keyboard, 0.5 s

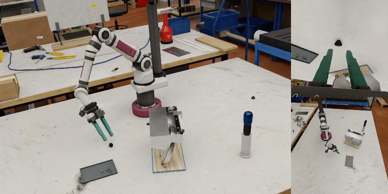R -256 763 1144, 41 87 -28, 60 -2 80, 32. Camera 818, -4 45 89, 99 10 0

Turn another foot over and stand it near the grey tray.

> d24 r40 s10 i15 q5 j9
